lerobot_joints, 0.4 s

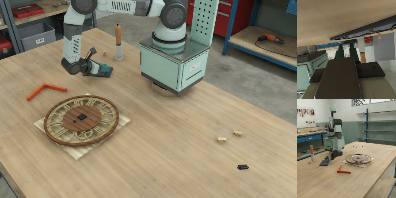R joints 34 73 -5 96 -32 69 -11, 163 -316 40, -89 -3 -45, 3 -100 0, 21. Camera 889 698 791, -57 -54 -62, -70 71 2
{"j1.pos": 33.7, "j2.pos": 72.9, "j3.pos": -4.9, "j4.pos": 96.5, "j5.pos": -32.4, "j6.pos": 69.3, "j7.pos": -11.2, "grip.pos": 22}

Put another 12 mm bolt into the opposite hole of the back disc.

{"j1.pos": 34.2, "j2.pos": 75.6, "j3.pos": -5.1, "j4.pos": 94.0, "j5.pos": -32.5, "j6.pos": 69.0, "j7.pos": -11.5, "grip.pos": 18}
